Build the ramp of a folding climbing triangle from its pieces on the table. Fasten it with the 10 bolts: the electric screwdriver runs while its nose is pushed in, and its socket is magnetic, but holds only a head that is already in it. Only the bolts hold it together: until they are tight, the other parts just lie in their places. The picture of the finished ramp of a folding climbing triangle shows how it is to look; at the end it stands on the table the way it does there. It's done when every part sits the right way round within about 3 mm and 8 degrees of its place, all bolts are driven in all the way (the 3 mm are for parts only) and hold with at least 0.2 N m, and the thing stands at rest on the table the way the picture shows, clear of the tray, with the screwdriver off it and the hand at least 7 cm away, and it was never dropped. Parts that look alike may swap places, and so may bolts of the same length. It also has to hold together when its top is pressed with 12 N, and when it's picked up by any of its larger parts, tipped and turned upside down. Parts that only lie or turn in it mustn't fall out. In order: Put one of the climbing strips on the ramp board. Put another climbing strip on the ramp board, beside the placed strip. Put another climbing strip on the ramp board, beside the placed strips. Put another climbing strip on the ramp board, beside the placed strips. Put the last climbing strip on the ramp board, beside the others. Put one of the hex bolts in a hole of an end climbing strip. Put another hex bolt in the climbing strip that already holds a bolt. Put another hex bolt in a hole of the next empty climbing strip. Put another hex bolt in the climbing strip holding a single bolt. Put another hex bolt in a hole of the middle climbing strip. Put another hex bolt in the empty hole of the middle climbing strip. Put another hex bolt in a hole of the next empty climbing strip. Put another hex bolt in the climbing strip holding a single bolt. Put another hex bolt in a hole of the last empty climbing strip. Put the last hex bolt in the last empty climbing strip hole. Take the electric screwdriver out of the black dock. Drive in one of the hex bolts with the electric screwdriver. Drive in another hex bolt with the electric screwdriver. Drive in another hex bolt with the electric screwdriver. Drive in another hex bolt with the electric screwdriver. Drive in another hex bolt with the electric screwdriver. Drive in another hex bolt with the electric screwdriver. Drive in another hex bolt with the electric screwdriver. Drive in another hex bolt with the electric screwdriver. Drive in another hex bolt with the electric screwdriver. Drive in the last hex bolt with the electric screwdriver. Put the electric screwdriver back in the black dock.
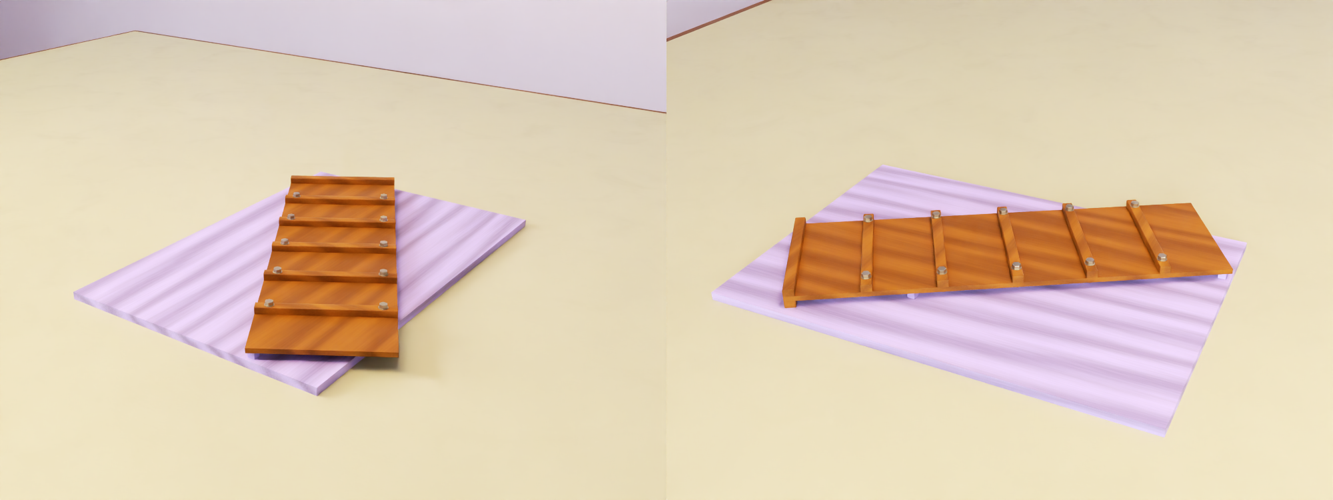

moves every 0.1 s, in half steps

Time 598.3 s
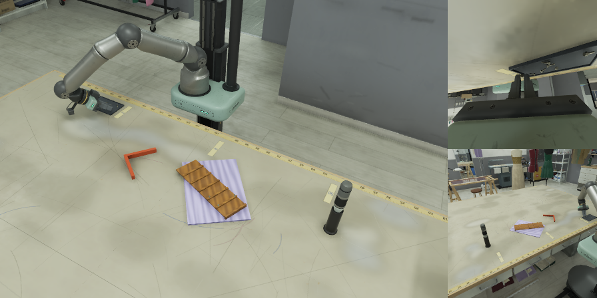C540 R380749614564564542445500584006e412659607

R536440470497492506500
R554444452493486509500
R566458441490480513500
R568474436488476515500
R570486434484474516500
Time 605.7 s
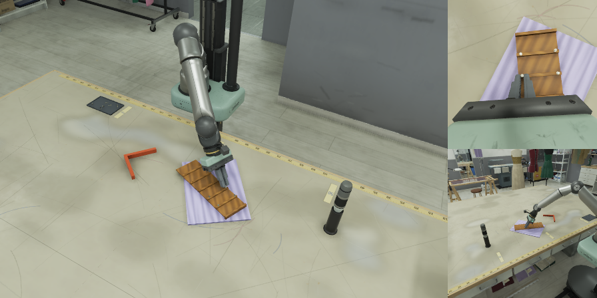C540 R512749494533587463423502436006e470648587

R500506500
R500506500
hold
hold
hold
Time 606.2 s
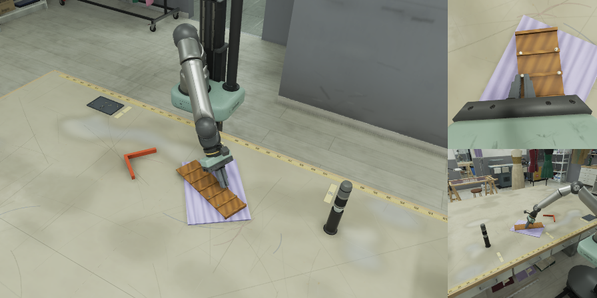C540 R512750494533587463423502436006e470648586

hold
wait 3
R500502500
hold
hold
R500502500
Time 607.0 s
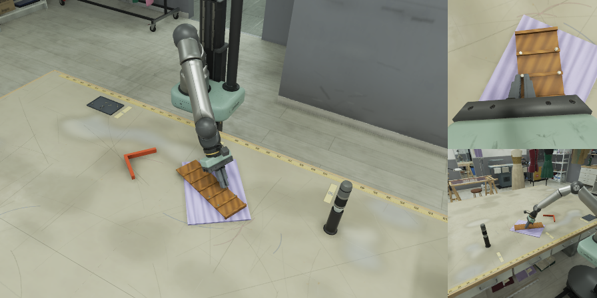C540 R512750494533587463423502436006e470648586

R500504500
R500504500
hold
R500502500
R500502500500500500514
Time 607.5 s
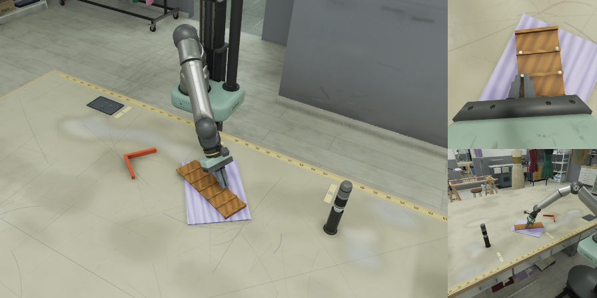C540 R512751494533587463423502436006e470649586

R500500500500500500507
hold
hold
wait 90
R500498500
R495476505
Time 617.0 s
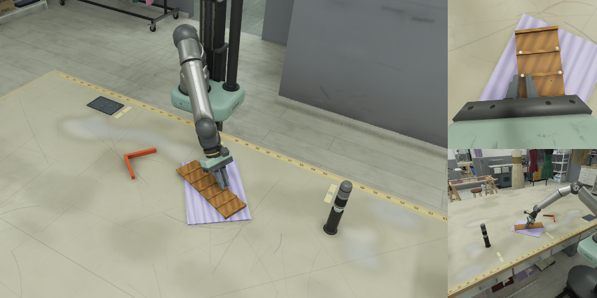C540 R512751494533587463423502436013e470648586

R486452512500498500509
R464446534500496500500
R443454554502494500500
R434468567502490502500
R431486570504486502500e454464551
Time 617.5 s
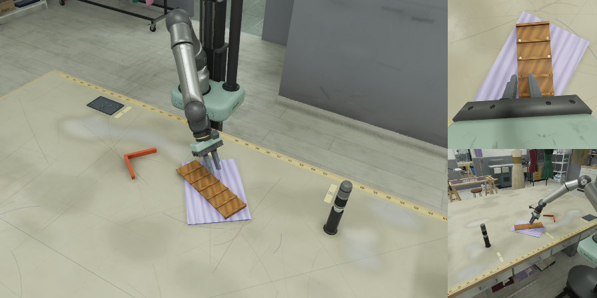C540 R501739504534587465426501432022e462637597

R427496574504484502500
R424500575504484502500
R422500575503484504500
R425500573503484504500
R425500573504484502500
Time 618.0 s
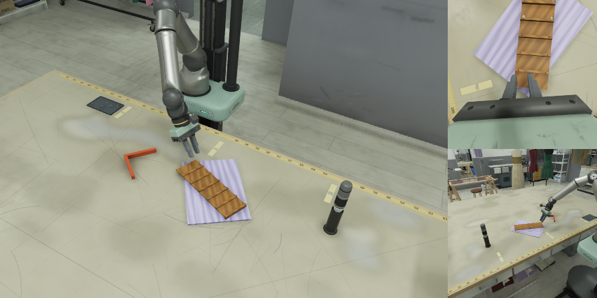C540 R480738525535589472437501422022e449630611

R423502573506484503500
R425502573503484504500
R425500573503484504500
R423498573503484504500
R425498573503484504500
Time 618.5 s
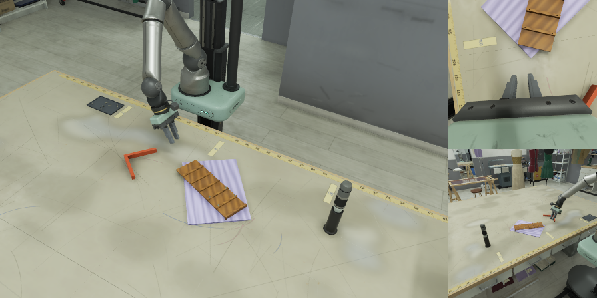C540 R459738545536591480449501414022e440626625

R425500573503484504500
R427502574502484504500
R426502576502484504500
R424502577503484504500
R424504575503484504500
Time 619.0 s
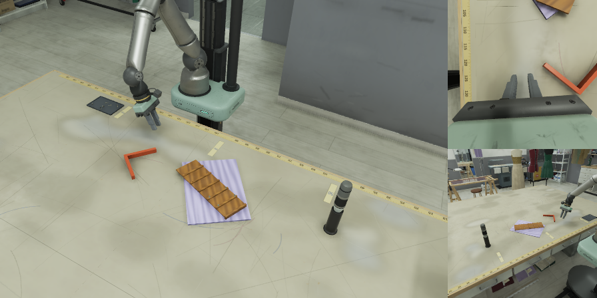C540 R438738566535593487463501407022e437623638

R427502574502484504500
R428500576502484504500
R428498576502484504500
R427500574502484504500
R425502573502484504500
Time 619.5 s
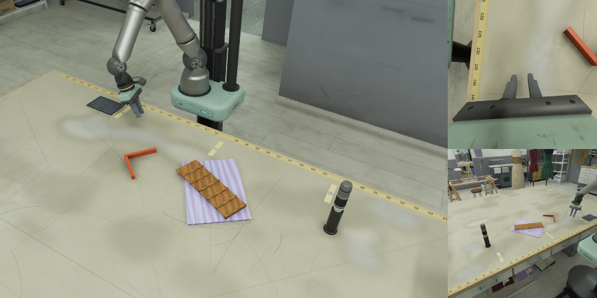C540 R418738587533594493478500402022e434622647

R425504573502484504500
R423502571501484506500
R421500573501484506500
R420500577502484504500
R422504577502486504500
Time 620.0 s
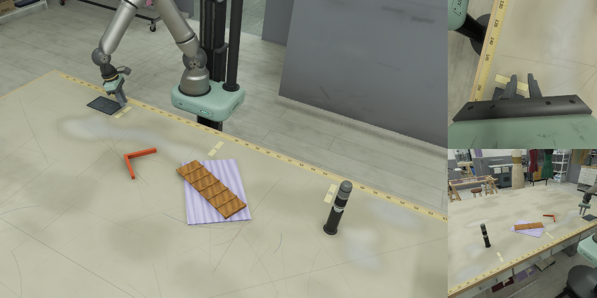C540 R396739607529596498493500400022e430623654

R424508575502486504500
R429514570500488504500
R434522565500492504500
R452532547
R473538525502498502500
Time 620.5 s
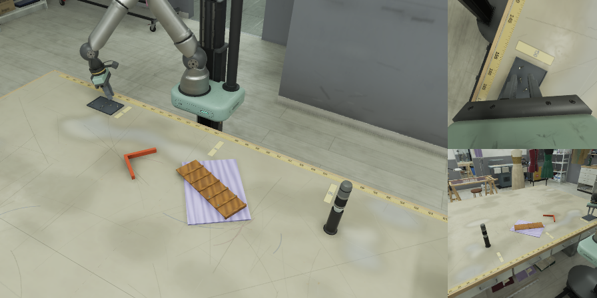C540 R378744625527596500502500400022e421628661

R489526509
hold
R500500500500500500500
hold
hold
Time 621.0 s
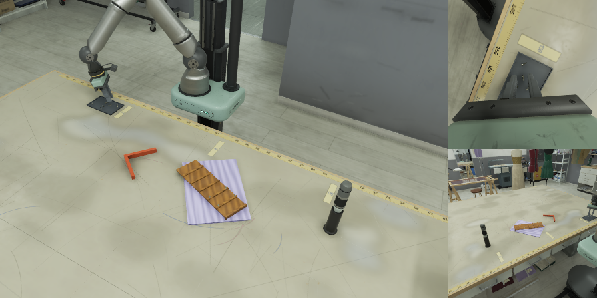C540 R377747626526596501503500400022e419630661

hold
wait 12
R502506500500498500490
R504518500500494500500
R504526498500490500500
R504526498500492500500
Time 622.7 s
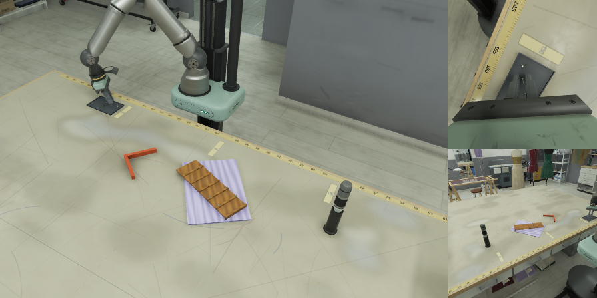C540 R378751626526596502508500400012e417631660

R502522500500494500500
R500516502
R500512500
R500508500
R500506500
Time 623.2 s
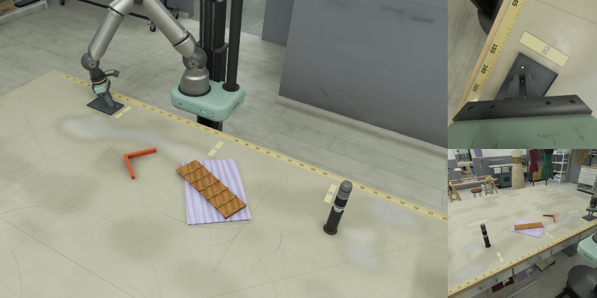C540 R378755626526596503510500400012e414633660

R500504500
R500502500
hold
hold
hold
hold
hold
hold
hold
hold
R500502500500500500488
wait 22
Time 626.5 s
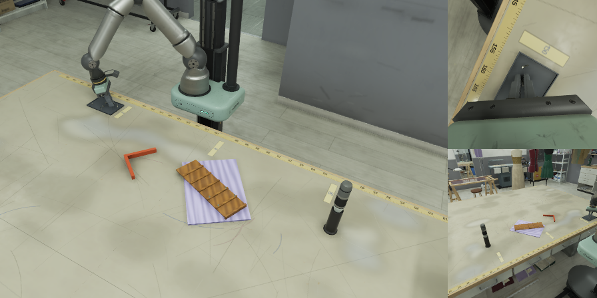C540 R378755626526596503510500400006e414633660

hold
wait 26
R500484498
R502458496500502500500
R518440482500510500500
R537436462500522500500
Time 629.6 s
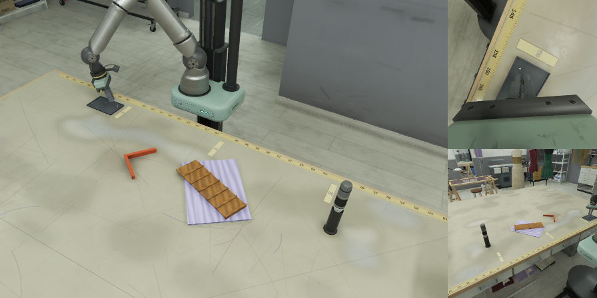C540 R380745623526597501504500400006e420629660

R555450444500530500500
R564468435500534500500
R569482430500534498500
R573490428498534498500
R573494426498536500500
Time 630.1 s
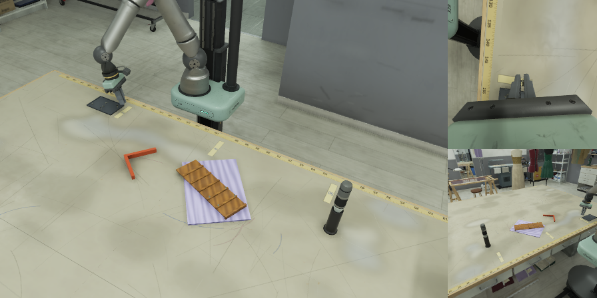C540 R399739605525596493472500404006e433622654

R571496428500536500500
R567500430500534500500
R565502429500534500500
R567504430500536500500
R567510428498536498500
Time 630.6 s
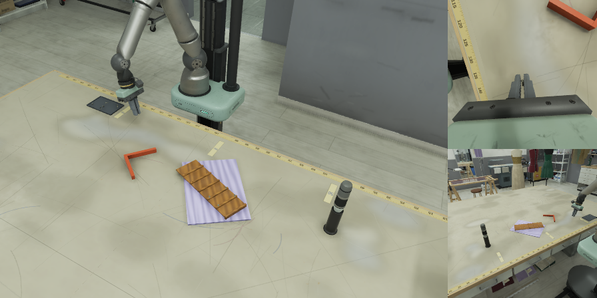C540 R418739585521597485441501419006e442619647

R565522431498534498500
R560538435500534500500
R548552451500528500500
R532560468498518500500
R514554484
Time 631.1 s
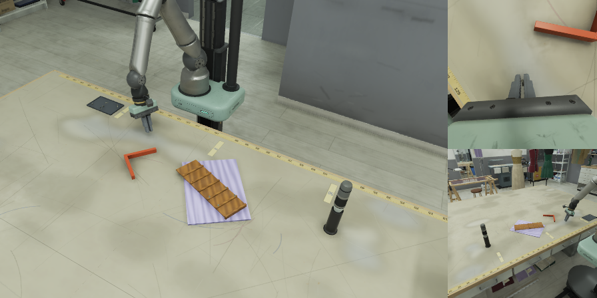C540 R431752572518596480424501436006e439623636

R505540495500502500500
R500522500
R500508502
hold
hold
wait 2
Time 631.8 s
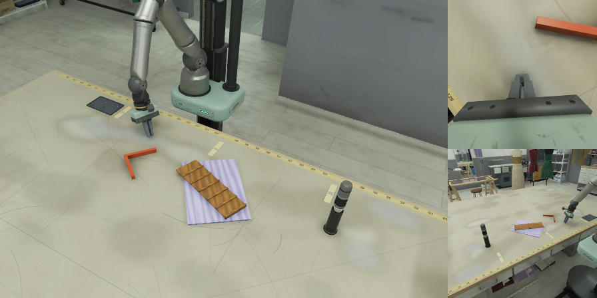C540 R431756571517596480423501436006e435625633

R500502500500500500514
R500502500500500500508
hold
hold
R500502500504500502500
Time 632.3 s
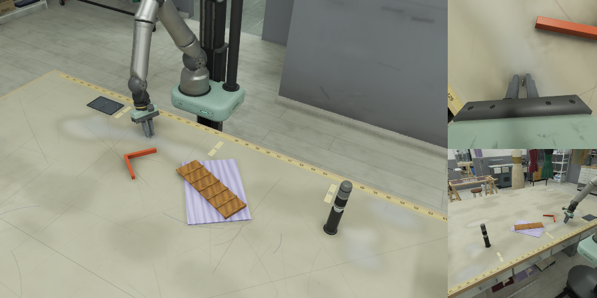C540 R431756571517596480423501436014e435625633

R498500502513500510500
R498498504520500517500
R500496502524500521500
R498496502525500523500
R498496502528500521500
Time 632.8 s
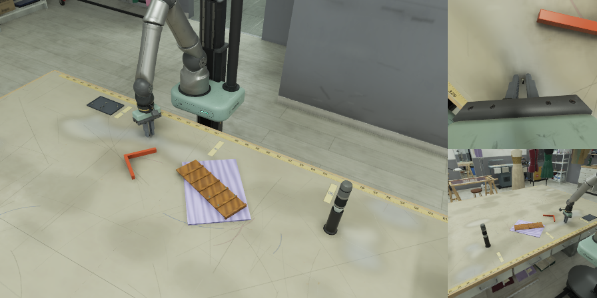C540 R431755572502600498423501436014e447624624

R498496502528500521500
R498496502525500523500
R498496500525500523500
R500498500528500521500
R500498502528500521500
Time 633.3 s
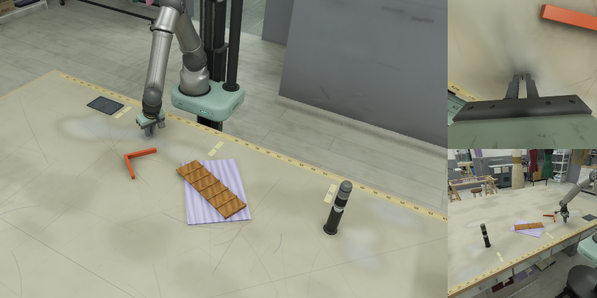C540 R430754572482596523423501436014e457627613

R498496502525500523500
R498496502525500523500
R498496502527500523500
R498498502528500521500
R500500500526500521500
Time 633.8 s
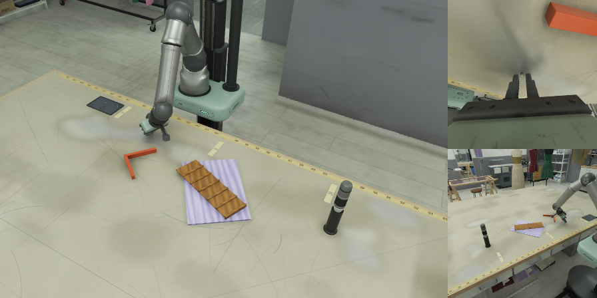C540 R430753573463581546423501436014e463635601

R500498502526500521500
R500498502524500521500
R500500502518500516500
R500500500511500507500
hold
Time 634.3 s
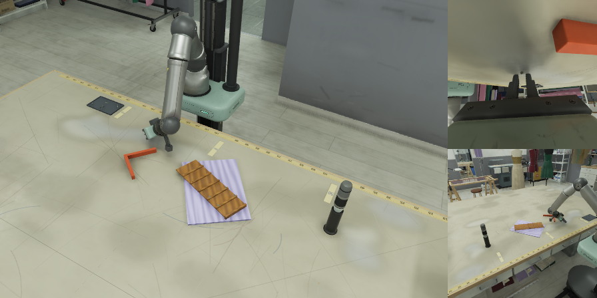C540 R429753573451564559423500436014e468643591

hold
hold
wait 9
R500504502
R500506504500502502500
R500508502
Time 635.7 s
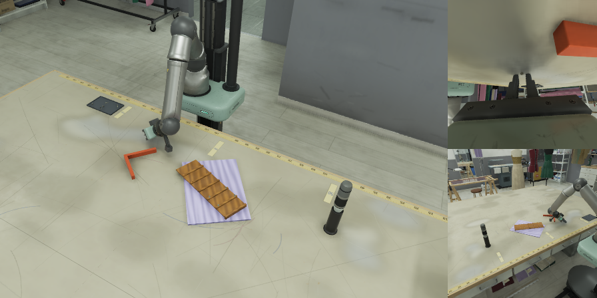C540 R429754574452564560423500437014e468643591

R500506500
R500506500
hold
hold
hold
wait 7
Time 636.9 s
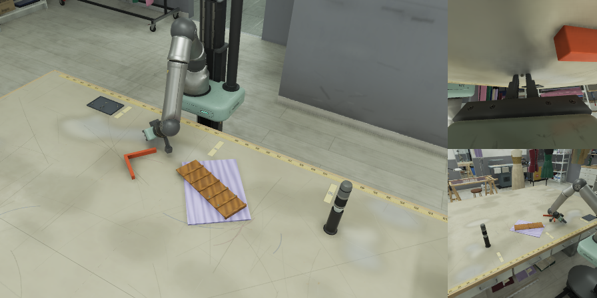C540 R429755574451564560422500437014e468644590

R500502500498500498486
hold
R498502502500500500500
hold
hold
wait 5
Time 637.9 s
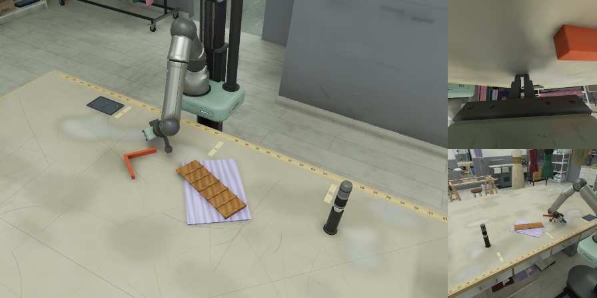C540 R429755574452564559422500437006e468644591

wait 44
R500502500
R500484500
R502458498
R514438484493500493500
R531434459484500486500
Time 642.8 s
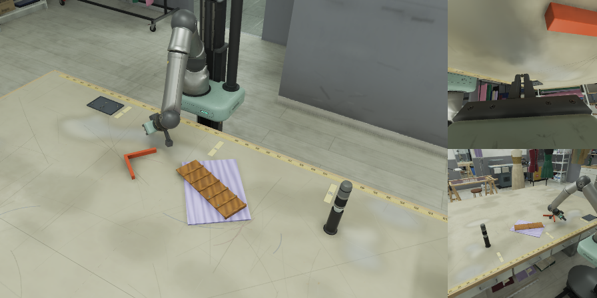C540 R431745571454568557422500437006e468638596

R541444445478500483500
R546462437476500481500
R549478431474500479500
R551488430473500477500
R551496430471500476500
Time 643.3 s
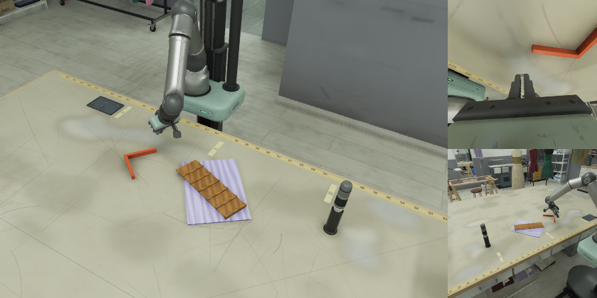C540 R445737553469587538422500437006e468632603

R549500427471500476500
R549502427473498477500
R549502431473498477500
R549502431470500478500
R549502429470500478500
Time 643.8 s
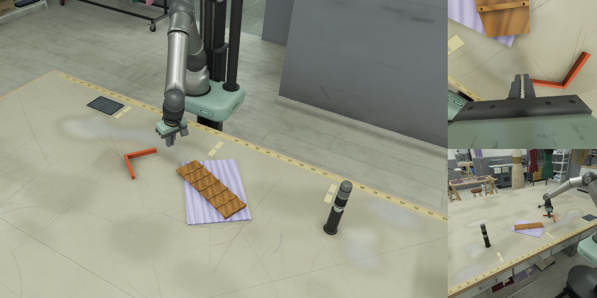C540 R458737533489599512423500436006e466632603

R551502430473500477500
R551500432473500477500
R551498432471500476500
R551500432471500476500
R551502432473500477500
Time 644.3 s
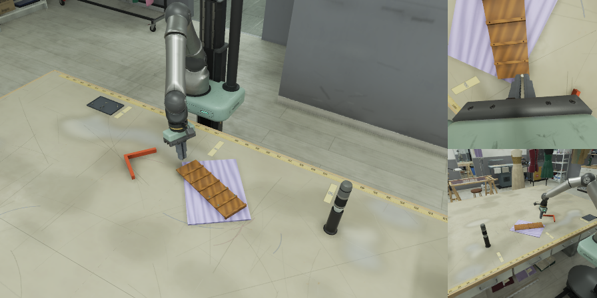C540 R473737514511598487423500436006e462634601

R551504430473498477500
R549508429470500478500
R549512429470500478500
R548522433476500481500
R546532439484500486500
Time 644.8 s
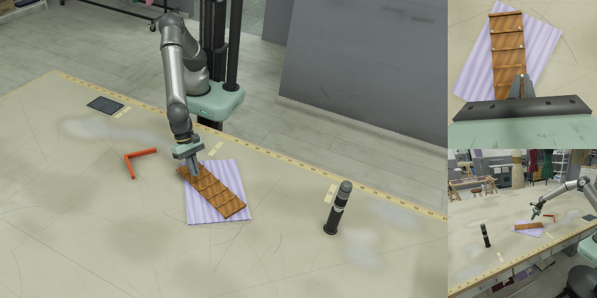C540 R486740495529589464423500436006e457641595

R533538458489500491500
R517540480
R505530495
hold
hold
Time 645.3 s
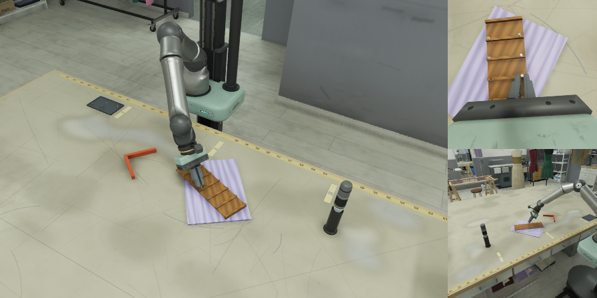C540 R490747491532586461423500436006e455648589

hold
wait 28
R498502500
R498506500
R500510500
R500508498
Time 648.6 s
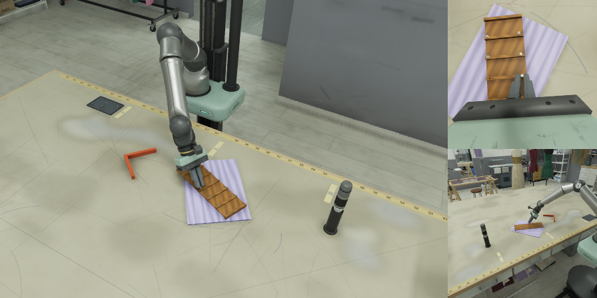C540 R489749491532587461423500436006e455649588

R500506498
R500506500
R500506500
R500506500
hold
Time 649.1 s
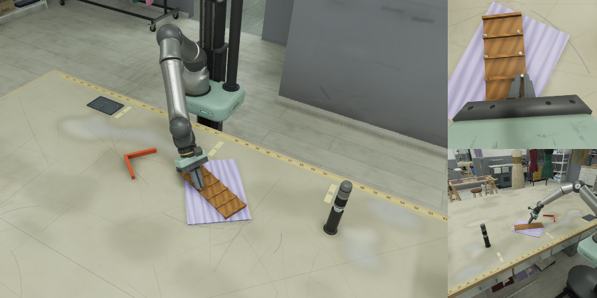C540 R489750491532587461423500436006e455650588

R500502500
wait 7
R500502500
R500504500
R500504500
R500504500
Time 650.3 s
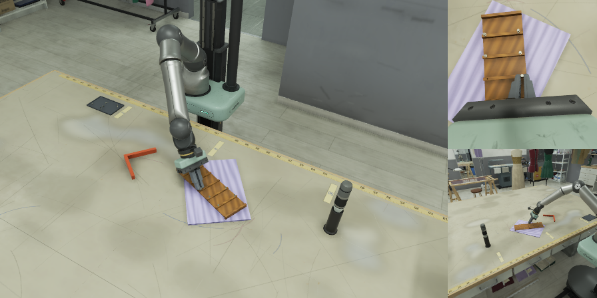C540 R489751491532587461423500436006e455650587

R500504500
R500502500500500500514
R500500500500500500507
hold
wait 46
R500498500
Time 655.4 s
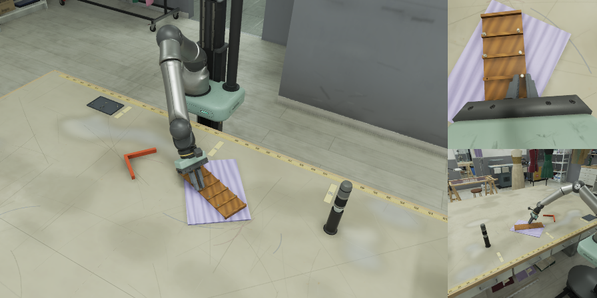C540 R489751491532587461423500436013e455650587

R495478505
R486456514500500500509
R461454540504500502500
R438464563509500507500
R427476574513502510500e496450552
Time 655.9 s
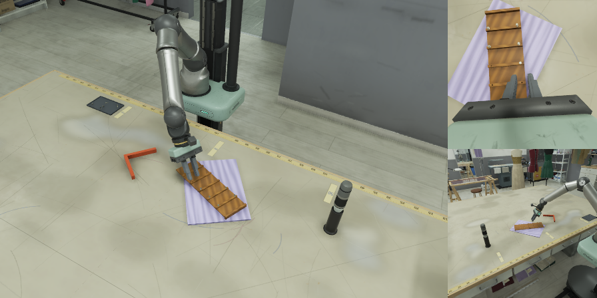C540 R481742499530588464423500436022e452642596

R426486576517502512500
R426492578520502515500
R424496577520502517500
R422498577520502517500
R420496579520502515500
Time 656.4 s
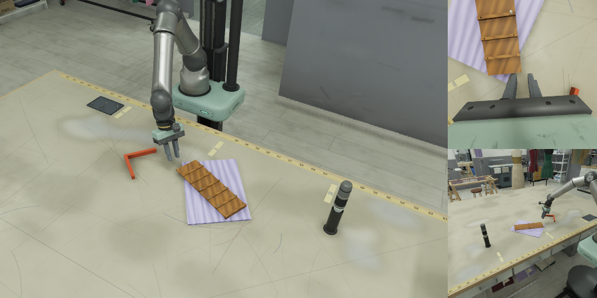C540 R461740520517596479422500438022e453632607

R422496579520502515500
R424498579522502517500
R424498577522502517500
R422498575520504515500
R420500575520504515500
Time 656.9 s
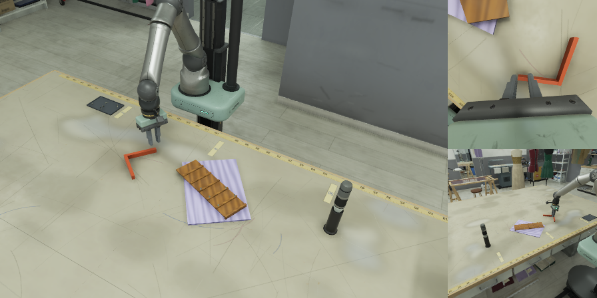C540 R439739541503600497420500440022e453627615

R422500575520502517500
R424500577522502515500
R424500575522502515500
R426500576520502515500
R428498576520502515500
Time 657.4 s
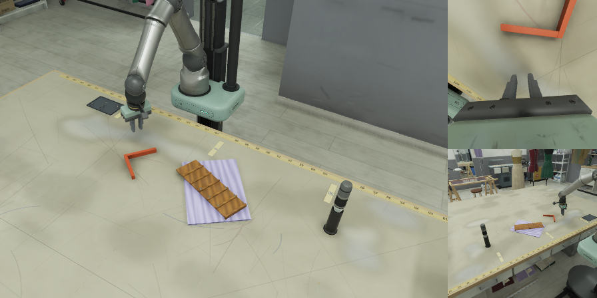C540 R418739562489598516419500442022e452625618

R426498576520502515500
R424500575520502515500
R424500575520502515500
R425500573522504515500
R425498573522504515500
